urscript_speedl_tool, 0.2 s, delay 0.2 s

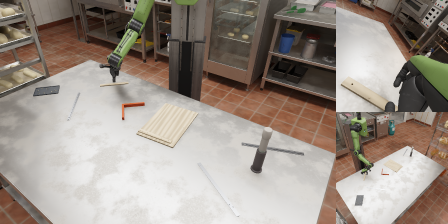R -358 807 1461, -7 100 5, -21 -6 98, 19, tips 17 23 106, 17 71 108, 6 43 74, -10 40 66. Base. Camera 845, 0 59 81, 100 0 0

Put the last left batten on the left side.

speedl(in_tool([0.002, -0.006, 0.061, 0.03, -0.04, 0.04]), a=5)
rq_move(204)
set_thumb([0.000, 0.000, 0.000])
set_index([0.000, 0.000, 0.000])
set_middle([0.000, 0.000, 0.000])
set_ring([0.000, 0.000, 0.000])
set_base([0.000, 0.000, 0.00])
